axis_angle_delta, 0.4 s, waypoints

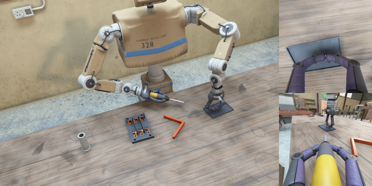R 254 -37 60, 49 83 -25, 86 -51 1, 26, tips 0 -22 146, 0 21 146. L 432 210 14, 0 0 -100, -8 -100 0, 0, tips 0 8 129, 0 -7 129. Base. Camera 1372 -416 1025, -78 16 -61, 29 95 -12

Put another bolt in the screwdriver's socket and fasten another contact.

right position: 0.0 0.0 0.0; rotation: -0.93 0.36 -0.08 0.1; gripper: 1.1; thumb: 0.0 2.2 -0.9; index: 0.0 -3.2 -1.6
left position: -5.7 -6.2 0.2; rotation: 0.00 0.00 1.00 40.1; thumb: 0.0 -0.2 -0.1; index: 0.0 0.4 -0.2
